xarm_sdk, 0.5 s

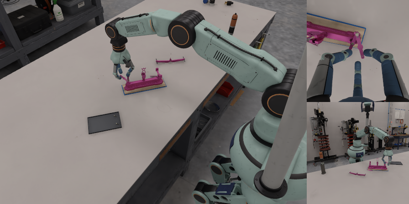R 664 26 86, 0 0 -100, 80 60 0, 32, tips 0 -24 147, 21 12 146, -20 12 146. Base. Camera -14 649 836, 42 -54 -73, -79 -61 -1
arm.set_servo_cartesian([663.8, 25.8, 86.4, -179.8, 0.1, 126.6])
arm.set_gripper_position(194)
arm.move_thumb(0.0, -24.5, 146.9)
arm.move_index(21.3, 12.4, 146.3)
arm.move_middle(-20.4, 11.9, 146.4)
base.move(0.0, 0.0, 0.0)

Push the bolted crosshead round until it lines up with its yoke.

arm.set_servo_cartesian([664.3, 25.0, 86.5, -179.8, 0.1, 126.1])
arm.set_gripper_position(200)
arm.move_thumb(0.0, -26.0, 147.5)
arm.move_index(20.9, 12.1, 146.2)
arm.move_middle(-21.1, 12.3, 146.3)
